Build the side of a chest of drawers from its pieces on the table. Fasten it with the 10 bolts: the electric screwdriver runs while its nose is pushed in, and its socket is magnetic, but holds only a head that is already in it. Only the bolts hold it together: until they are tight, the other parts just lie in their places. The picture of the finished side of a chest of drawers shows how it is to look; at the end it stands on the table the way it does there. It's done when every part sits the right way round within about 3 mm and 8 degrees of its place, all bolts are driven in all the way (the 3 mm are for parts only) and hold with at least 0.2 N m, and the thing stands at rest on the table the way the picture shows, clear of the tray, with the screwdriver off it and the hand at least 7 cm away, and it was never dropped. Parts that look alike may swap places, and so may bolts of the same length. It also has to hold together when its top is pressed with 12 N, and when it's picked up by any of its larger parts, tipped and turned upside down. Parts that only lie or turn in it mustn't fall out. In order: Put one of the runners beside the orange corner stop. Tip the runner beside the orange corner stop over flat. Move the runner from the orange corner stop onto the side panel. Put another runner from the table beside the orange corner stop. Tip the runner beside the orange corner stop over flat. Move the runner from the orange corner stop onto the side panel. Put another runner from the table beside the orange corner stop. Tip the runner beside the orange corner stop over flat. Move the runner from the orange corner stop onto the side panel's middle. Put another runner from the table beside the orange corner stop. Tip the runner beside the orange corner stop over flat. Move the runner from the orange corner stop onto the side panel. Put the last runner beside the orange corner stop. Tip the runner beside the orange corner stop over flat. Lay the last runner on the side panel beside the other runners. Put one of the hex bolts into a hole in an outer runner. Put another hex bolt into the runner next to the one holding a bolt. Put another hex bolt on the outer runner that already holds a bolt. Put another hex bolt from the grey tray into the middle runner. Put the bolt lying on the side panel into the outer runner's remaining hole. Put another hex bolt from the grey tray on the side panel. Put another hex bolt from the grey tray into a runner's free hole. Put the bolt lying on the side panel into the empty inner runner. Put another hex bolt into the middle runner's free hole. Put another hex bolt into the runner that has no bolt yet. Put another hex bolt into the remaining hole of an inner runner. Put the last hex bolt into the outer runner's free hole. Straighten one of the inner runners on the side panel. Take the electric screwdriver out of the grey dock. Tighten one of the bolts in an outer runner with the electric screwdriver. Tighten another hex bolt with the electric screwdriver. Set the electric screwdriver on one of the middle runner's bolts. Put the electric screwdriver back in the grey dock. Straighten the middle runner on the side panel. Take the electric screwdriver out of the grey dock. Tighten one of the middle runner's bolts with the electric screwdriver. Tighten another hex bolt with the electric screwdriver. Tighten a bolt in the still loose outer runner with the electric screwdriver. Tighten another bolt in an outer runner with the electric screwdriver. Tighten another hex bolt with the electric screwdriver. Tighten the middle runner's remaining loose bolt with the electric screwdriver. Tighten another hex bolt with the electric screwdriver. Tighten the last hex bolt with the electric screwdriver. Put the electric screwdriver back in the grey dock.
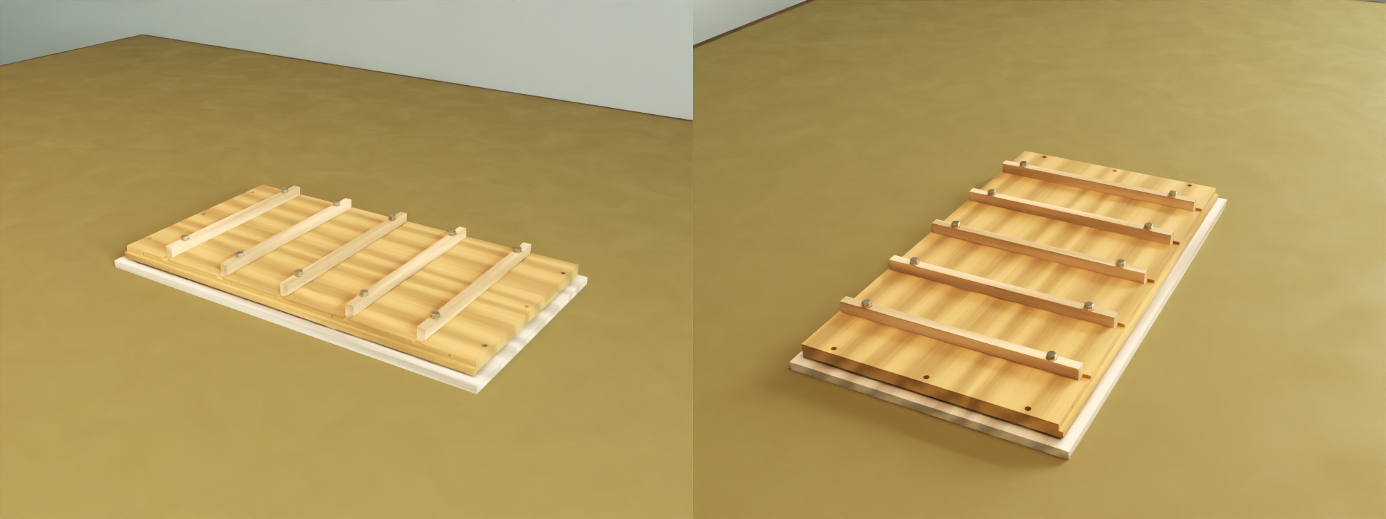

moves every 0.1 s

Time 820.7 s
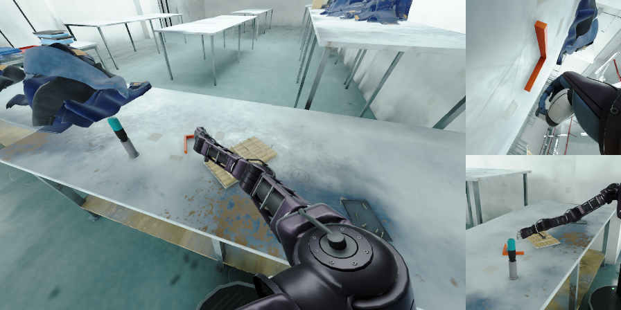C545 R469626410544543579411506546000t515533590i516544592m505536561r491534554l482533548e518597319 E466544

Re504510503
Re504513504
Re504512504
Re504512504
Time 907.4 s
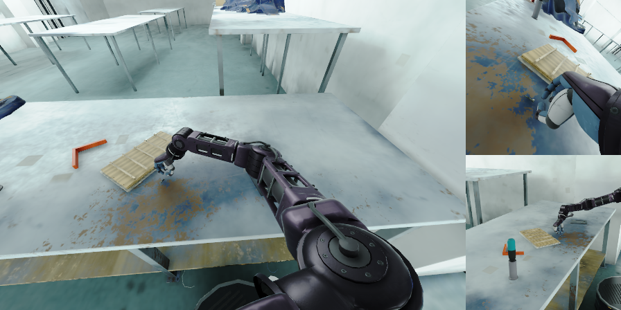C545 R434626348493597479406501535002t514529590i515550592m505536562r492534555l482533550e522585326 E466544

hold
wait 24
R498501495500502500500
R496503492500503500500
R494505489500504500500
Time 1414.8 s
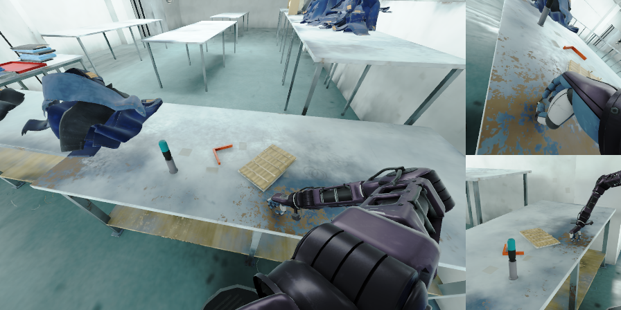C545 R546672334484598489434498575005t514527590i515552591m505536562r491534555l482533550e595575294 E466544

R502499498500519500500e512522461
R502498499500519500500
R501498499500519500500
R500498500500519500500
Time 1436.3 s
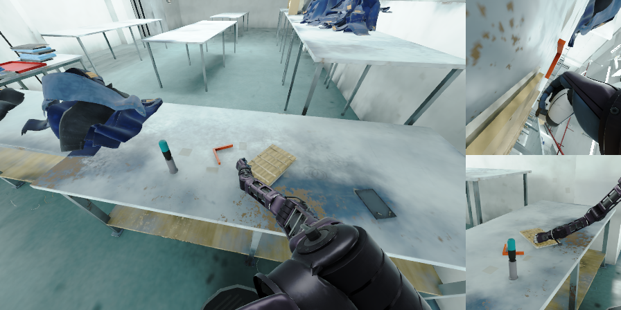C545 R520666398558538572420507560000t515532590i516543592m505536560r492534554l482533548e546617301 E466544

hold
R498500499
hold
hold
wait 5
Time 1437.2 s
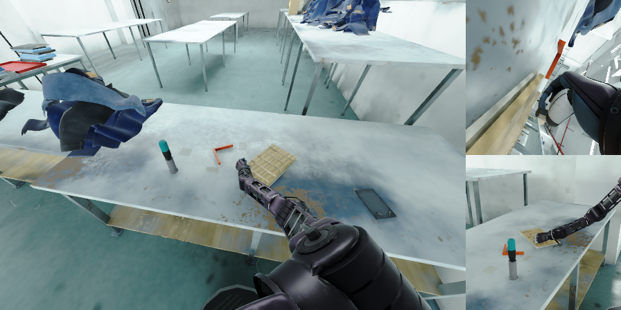C545 R520666398558538572420507560000t515532590i516543592m505536560r492534554l482533548e545617301 E466544

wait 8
R499501498
hold
R499501498
hold
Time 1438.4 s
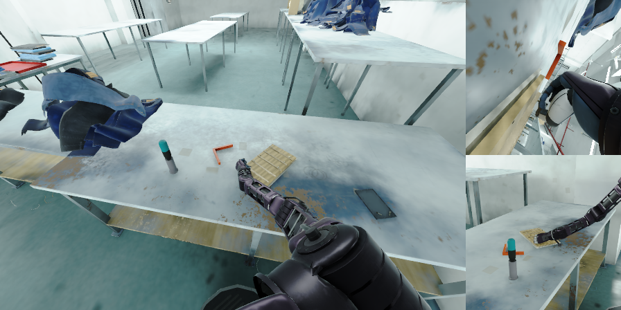C545 R520667397558538572420507560000t514532590i516543592m505536561r492534554l482533548e545617300 E466544

hold
hold
R499499499
hold
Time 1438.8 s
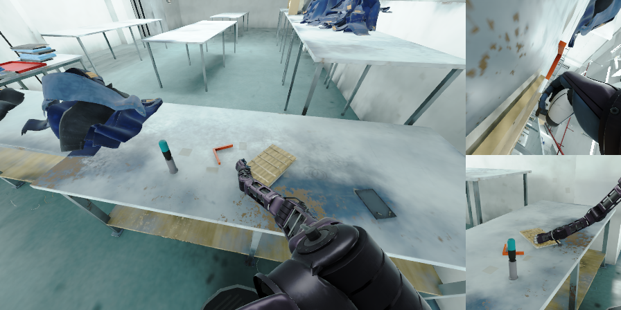C545 R520667397558538572420507560000t514532590i516543592m505536561r492534554l482533549e545617300 E466544

hold
hold
hold
hold
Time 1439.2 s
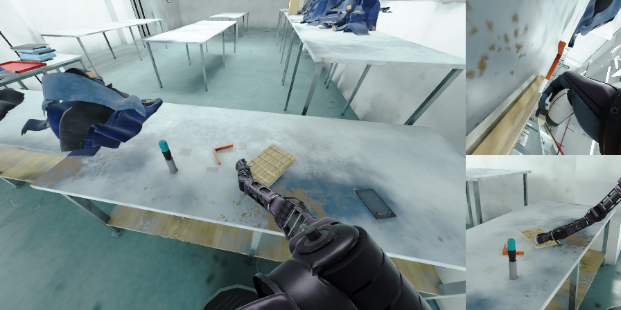C545 R520667397558538572420507560000t514532590i516543592m505536561r492534554l482533549e545617300 E466544

hold
hold
hold
hold
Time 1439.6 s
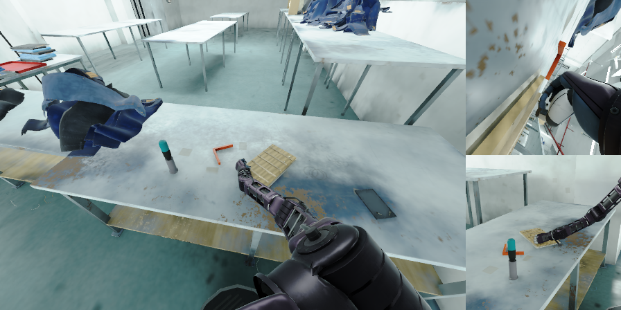C545 R520667397558538572420507560000t514532590i516543592m505536561r492534554l482533549e545617300 E466544

hold
hold
hold
hold
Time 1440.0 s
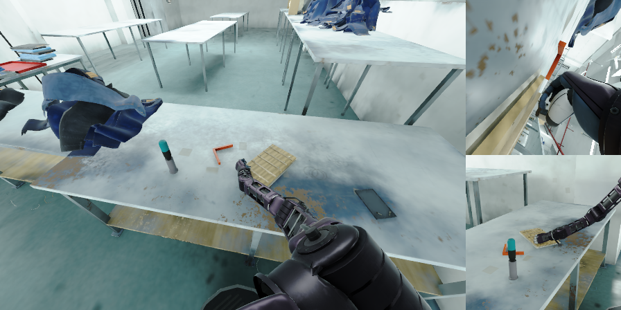C545 R520667397558538572420507560000t514532590i516543592m505536561r492534554l482533549e545617300 E466544

hold
hold
hold
hold
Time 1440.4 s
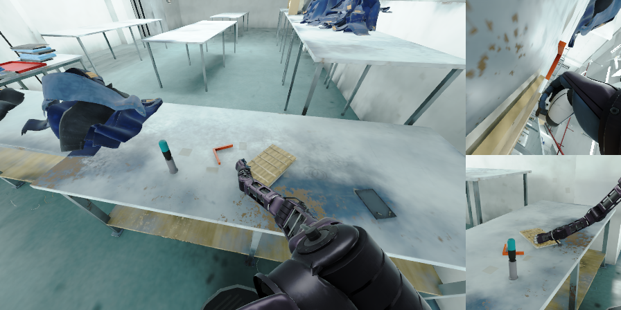C545 R520667397558538572420507560000t514532590i516543592m505536561r492534554l482533549e545617300 E466544

hold
hold
hold
hold
hold
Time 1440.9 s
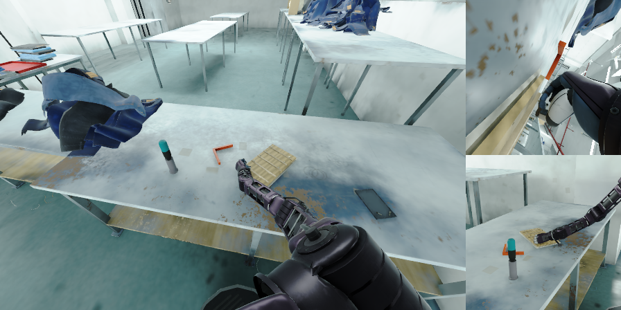C545 R520667397558538572420507560000t514533590i516543592m505536561r492534554l482533549e545617300 E466544

hold
hold
hold
R500497499r500500499
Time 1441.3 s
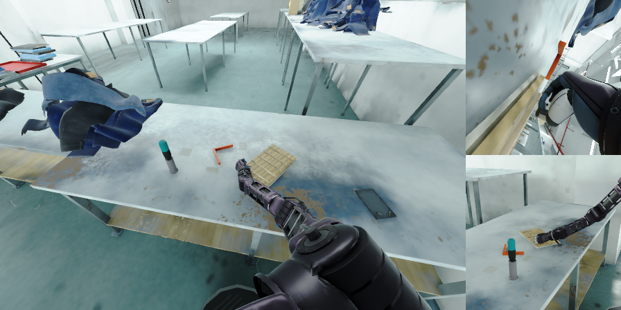C545 R520667397558538572420507560000t514533590i516543592m505536561r492534554l482533549e545617300 E466544

R500494500i500499499
R500490500m500500499
R500485499
R499482498498500501500
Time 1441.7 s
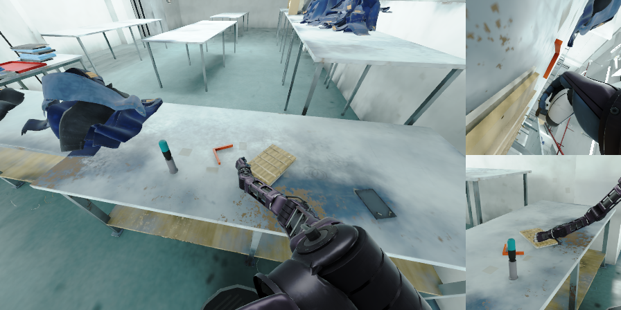C545 R520664397558538572420507560000t514533590i516543591m505536560r492534553l482533549e547617300 E466544

R497482496495500504500
R495486494491500507500
R493493492488500510500
R492497491486500511500t500501500
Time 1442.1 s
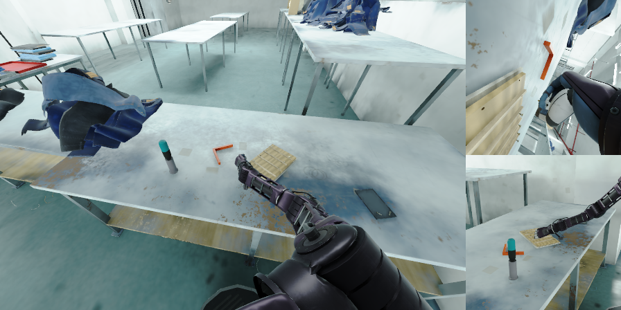C545 R518658395554552567420507559000t515533590i516543591m505536560r492534553l482533549e553613302 E466544

R492498490485501512500
R492499490485501512500e511485510
R493500490485500512500
R493499491484500512500
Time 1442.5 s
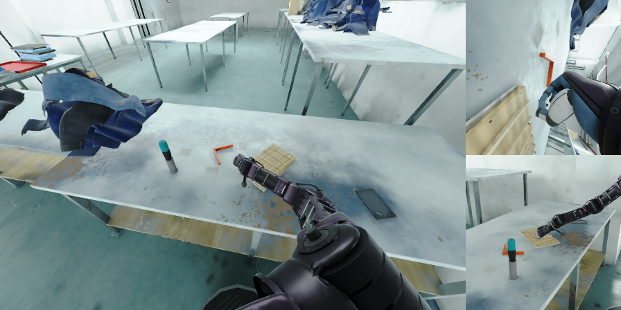C545 R515659391545570555419506559000t515533590i516543591m505536560r492534553l482533549e558608306 E466544

R492498491484500512500
R492498490485501512500
R492499490485501513500
R492500491485500512500
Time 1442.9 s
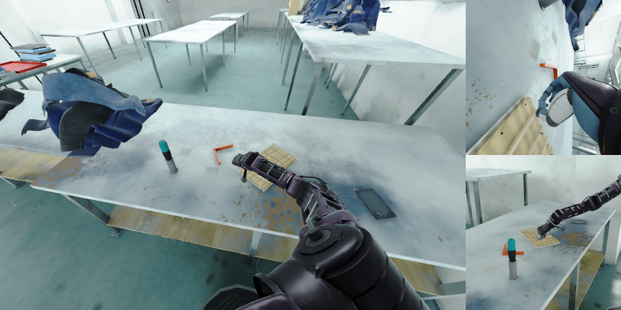C545 R511659386530589535419505558000t515533590i516543591m505536560r492534553l482533549e560604309 E466544

R492500491485500512500
R492500491485501512500
R491500491485501512500
R491499491485500512500i500499500
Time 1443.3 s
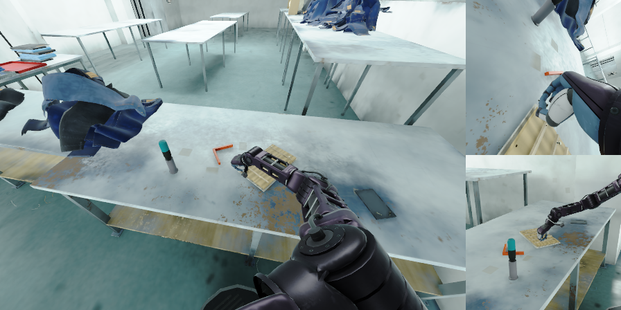C545 R507660382514598514418503558000t515533590i516543591m505536560r492534553l482533549e559602311 E466544

R492500490485500512500
R493500490485500512500
R493501490485501512500t500501499
R492503491487501511500
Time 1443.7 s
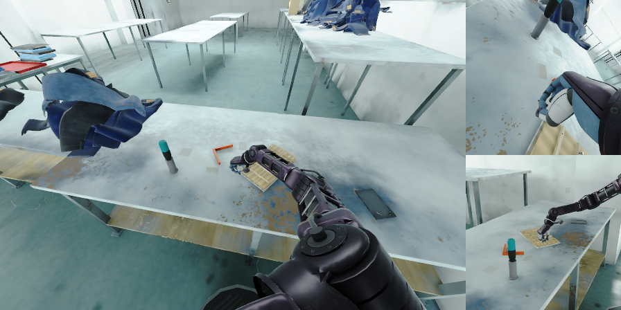C545 R504660378499600495418502557000t514533590i516542592m505536560r492534553l482533549e556602312 E466544

R493506492490500509500
R495511495493500505500
R498516497497500502500
R499519498
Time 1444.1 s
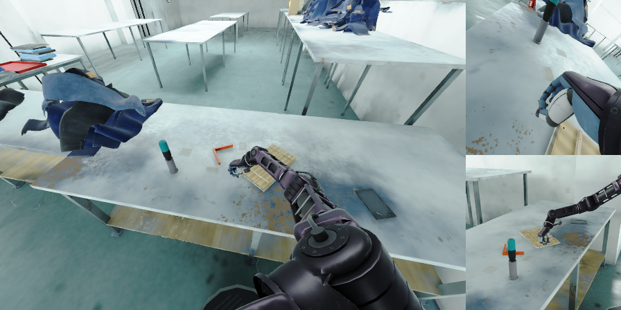C545 R501664376488598482418501557000t514533590i516542592m505536560r492534553l482533549e551604313 E466544

R501520498500500500500
R501519499
R500516499
R500512499
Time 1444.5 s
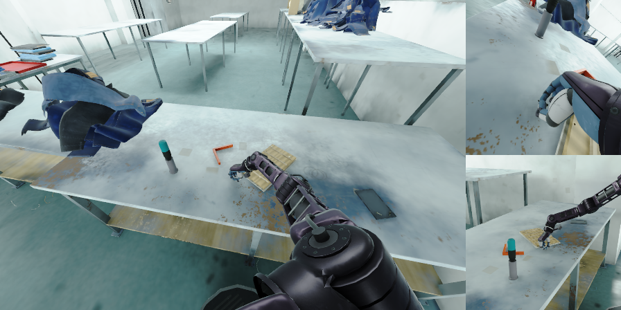C545 R502673375487597481418500557000t514533590i516542592m505536560r492534553l482533549e545605313 E466544

R500507500
R500503500
hold
hold
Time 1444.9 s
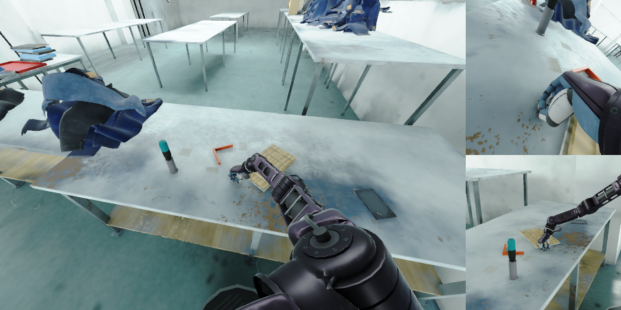C545 R502675376487597481418500557000t514533590i516542592m505536560r492534553l482533549e543606313 E466544

hold
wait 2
Rt500501500
Rt500501500
Rt500498500i500502500
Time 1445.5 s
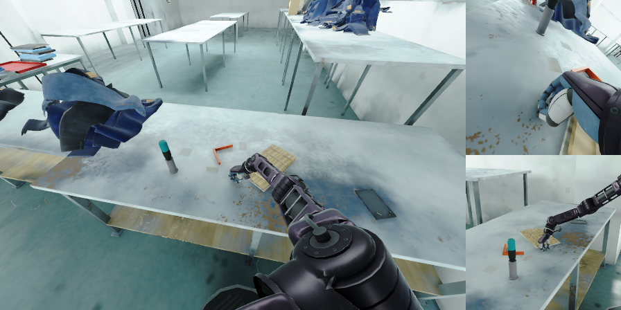C545 R502675376488597482418500557000t514533590i516542592m505536560r492534553l482533549e543606313 E466544

Rt500496500i499504500
Rt500492500i499510500
Rt500496500m500500501r500500501l500500501
Rt500498500m500500502r500500502
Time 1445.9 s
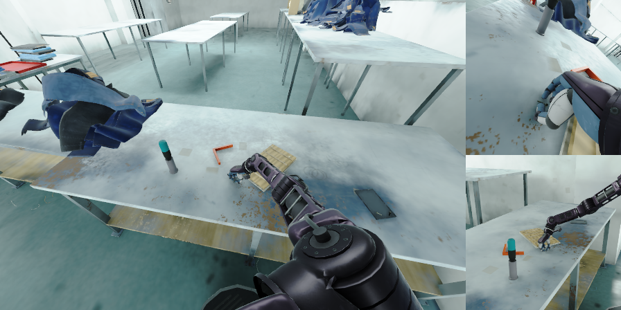C545 R502675376488597482418500557004t514527590i515552592m505536560r492534554l482533549e543606313 E466544

hold
hold
hold
Rm500500501
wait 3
R500498499
R500496500
R502493501i500499500
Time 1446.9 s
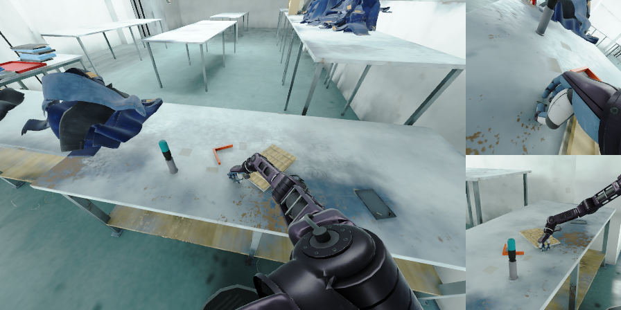C545 R502675376488597481418500557005t514527590i515553592m505536562r492534555l482533549e543605313 E466544

R505491503t501506497i501494497m500500499r500500499
R508491505t502512494i502488494m500500497r500500497l500500498
R509492507t502516491i503485491
R509493507t499496503i499504503m500500499r500500499l501500500
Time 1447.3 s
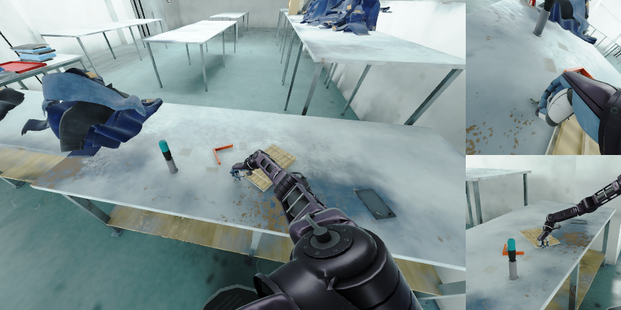C545 R504672378488598482418500557000t516534587i516544588m505536560r492534553l482533548e544604315 E466544

R505496504t499494503m500500502r500500502l500500501
Rt499494503r500500502
Rr500500502l500500501
hold
hold
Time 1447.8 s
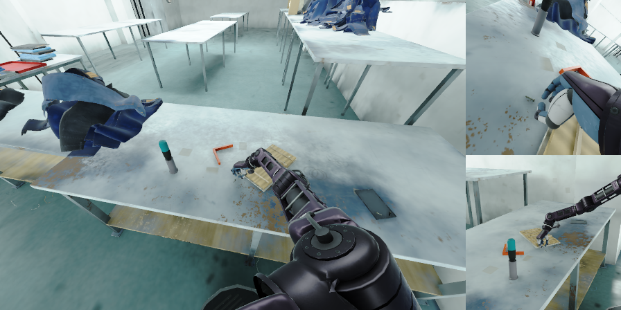C545 R506671379487597481418500557002t514529590i515550592m505536562r492534555l482533549e543602316 E466544

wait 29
Rt500499500i500501500
R498501497500503500500
R495503494500506500500
R493505492500508500500
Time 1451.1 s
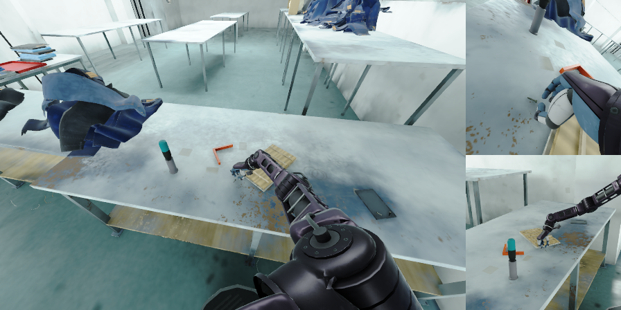C545 R505672378487597482421501562003t514528590i515551592m505536562r492534555l482533549e545604314 E466544

R492507491500509500500
R492507493500509500500
R494506495501507500500
R496505496501504500500
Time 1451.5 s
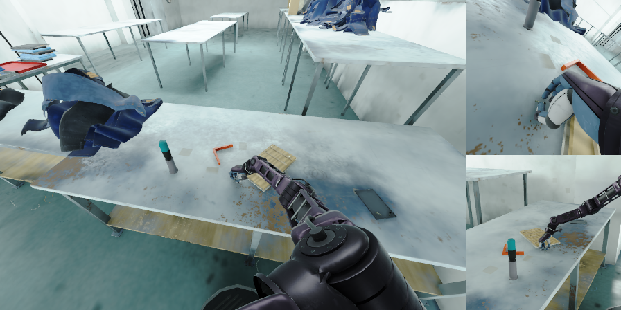C545 R503675376485598484429500570003t514528590i515551592m505536562r492534555l482533549e548607310 E466544

R498504497
R499503499
R499502500
hold
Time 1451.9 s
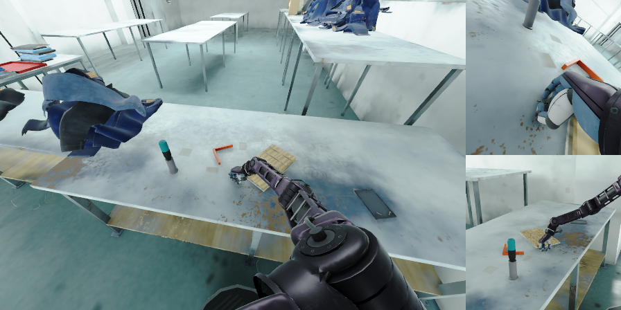C545 R502676376485598484429500571003t515528590i515551591m505536562r492534555l482533549e548608310 E466544

Rt500500501
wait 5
R499501499t500504501i500496501
hold
R500501499t500504500i501495500
R500501498t500503500i501495500
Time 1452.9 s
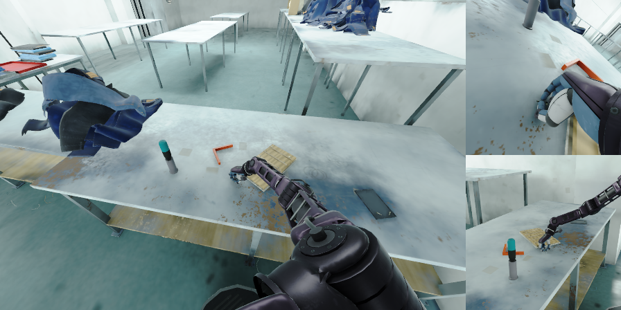C545 R502676376485598484429500571000t515531590i516547592m505536562r492534555l482533549e548608310 E466544

Rt500503500i501495499
Ri500497500
Rt500500499i500499499
Ri500498499m500501498r500500498l500500499
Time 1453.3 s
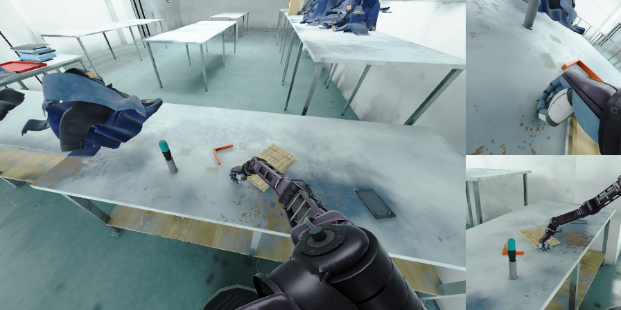C545 R502676376485598484429500571000t515533590i516544592m505536562r492534555l482533549e548608310 E466544

Rt500502499i500497499m500500498l500500498
R500500499m500500497r500500497
Rl500500498
Rm500500498r500501498e497504498
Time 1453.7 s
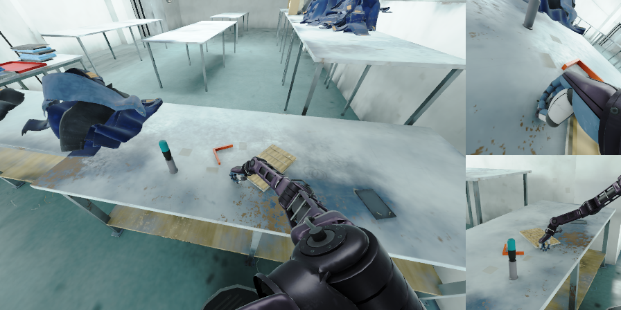C545 R502676376485598484429500571000t515532590i516543592m506536559r492534552l482533547e548608310 E466544

R500499499t500502499i500499499
R500497499
R500493499
R500488499
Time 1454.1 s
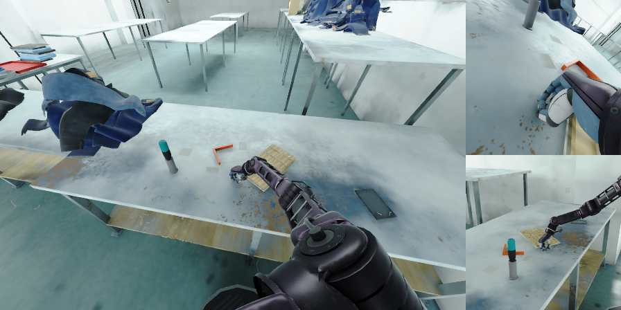C545 R502674376485598484429500571000t514532590i516543591m506536558r492535551l482533547e548609309 E466544

R499484498
R499480498m500500501r500500501
R499477499
R499475499l500500501
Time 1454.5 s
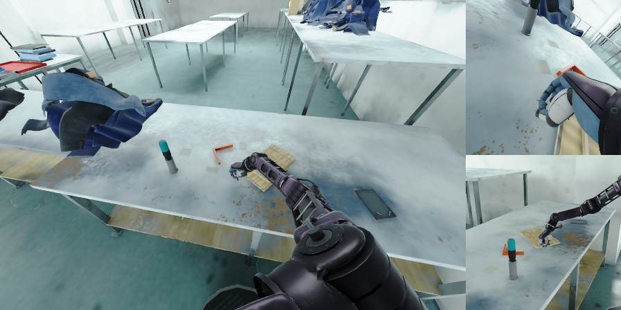C545 R502667376485598484429500571000t514533590i516543591m506536558r492535552l482533547e553607309 E466544

R498475499
R499479499
R499485499
hold
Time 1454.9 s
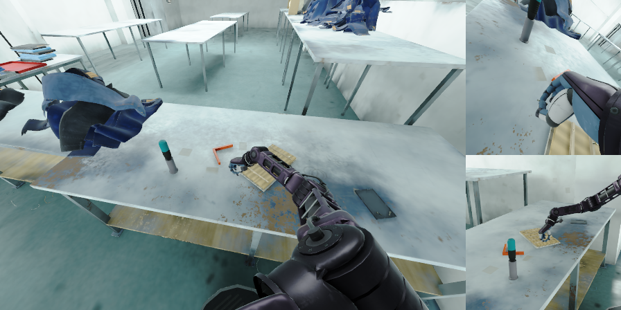C545 R502658376485598484429500571000t514533590i516543591m506536559r492535552l482533547e557604310 E466544

R499497499
hold
hold
hold
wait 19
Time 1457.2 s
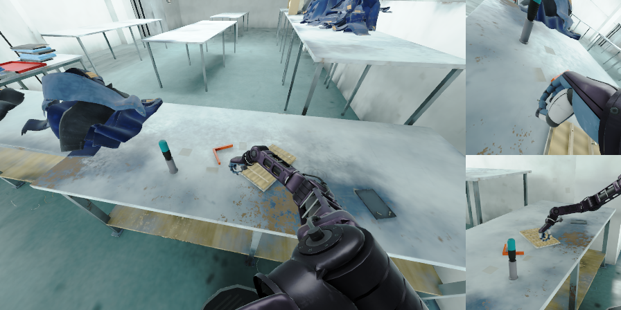C545 R502658376485598484429500571000t514533590i516543591m506536559r492535552l482533547e558604310 E466544

R501500501501500499500t500501500
R502499502503500496500i500499500
R503499504506500493500t501500500m500500501
R504499505509500491500r500499501
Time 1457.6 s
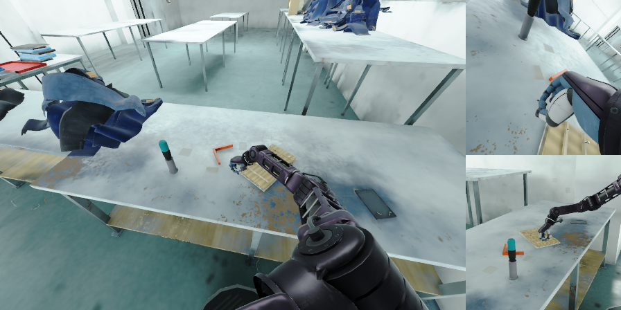C545 R503658378492599490429501571000t515532590i516543592m506536559r492535552l482533547e558604310 E466544

R506499506510500489500l500500501
R507499506511500487500t500501500
R507498507512500487500m500500501
R507499507513500486500
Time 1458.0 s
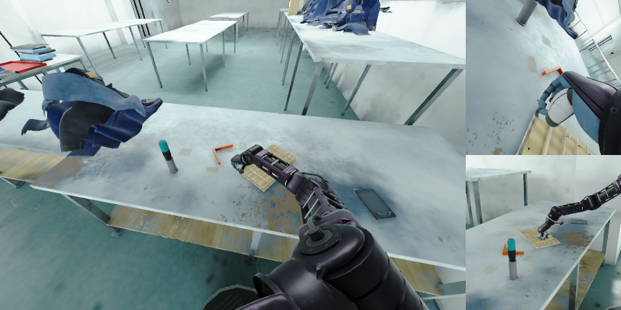C545 R507658381509599506430502571000t515532590i516543592m506536560r492534553l482533548e559603310 E466544

R507499508512500486500
R506499509512500486500
R506499509513500487500
R506499508513500487500
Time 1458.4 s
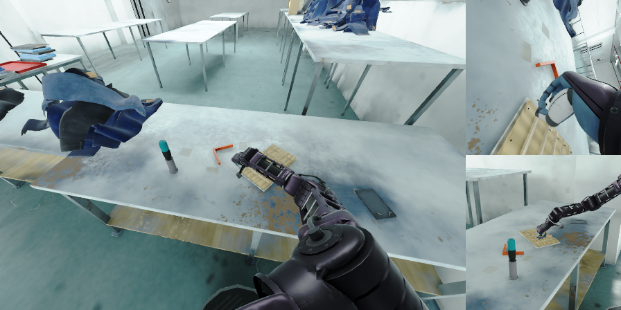C545 R510657385526594522430503571000t515533590i516543592m506536560r492534553l482533548e558604309 E466544

R507500508512500486500
R508500508512500486500
R508500508512500486500
R508501507512499486500
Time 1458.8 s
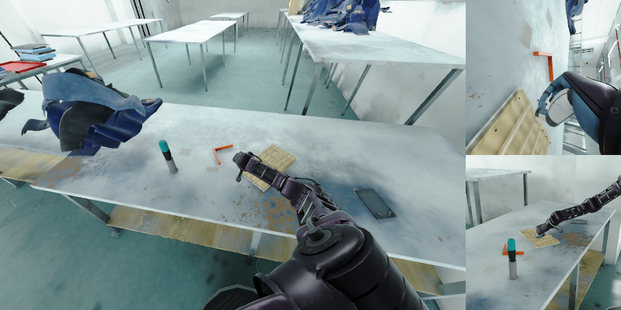C545 R514657390544582537431504572000t515533590i516543592m506536560r492534553l482533548e556606308 E466544

R507501508513499486500
R507500508513500486500
R508500509513500486500r500500501
R507501509512500487500
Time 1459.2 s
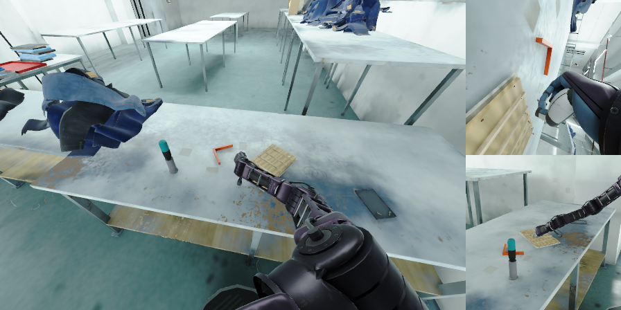C545 R518657395560561552431505572000t515533590i516543592m506536560r492534554l482533548e552609307 E466544

R507502508511500488500
R506504506509500489500
R505505505507500492500
R503506503505500494500
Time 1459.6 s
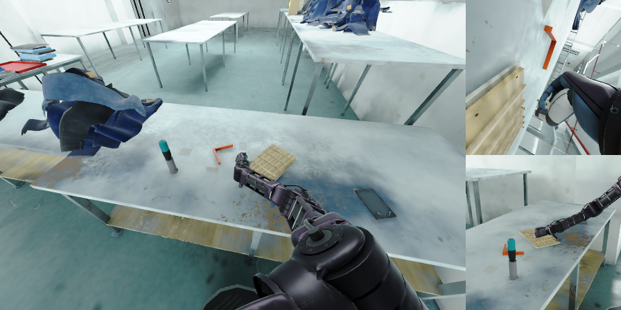C545 R521659398567546558432506573000t515533590i516543592m506536560r492534554l482533548e548611307 E466544

R501504501504500496500
R500501500
hold
hold
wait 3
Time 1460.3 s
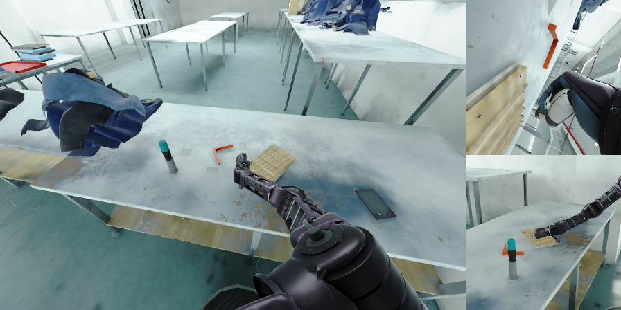C545 R521659398568543560432506573000t515533590i516543592m506536560r492534554l482533548e546612306 E466544

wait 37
R499499498499500501500i500499499
R498497496497500503500r500500499
R497495493495500506500
R494496490491500510500
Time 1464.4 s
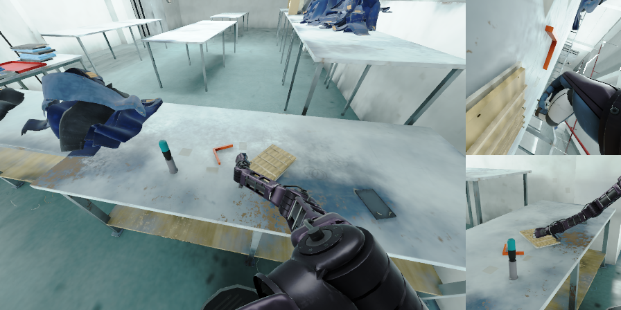C545 R520659397566548558432505573000t515533590i516543592m506536560r492534553l482533548e548612306 E466544

R492497488489500513500
R491497488488501514500
R491498488488501514500
R491498488488500514500e511491504
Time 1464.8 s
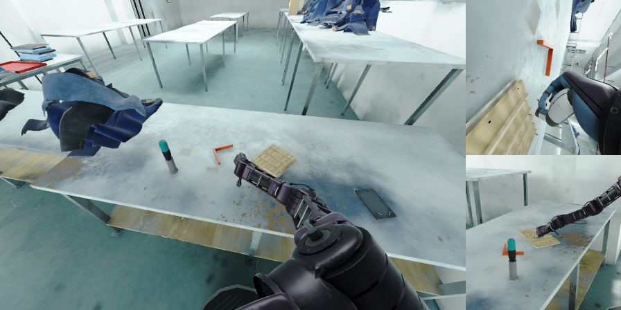C545 R517658392555569547432504573000t515533590i516543591m506536560r492534553l482533548e553610306 E466544

R491499488488500514500
R490499488487501514500
R490500488487501514500
R491499489488500514500
